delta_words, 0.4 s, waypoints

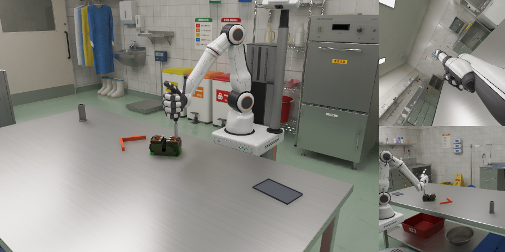R -11 337 1283, 54 -10 -84, -84 -8 -53, 0, tips 94 135 113, 31 66 101, 7 65 99, -17 62 93, -41 64 92. Base. Camera 598, 0 33 95, 100 1 0

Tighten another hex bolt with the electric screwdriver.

R down 4 tipnear 1 tipright 1 open 1t498501500i500500497m500501497r500501498l500500500 B500500500
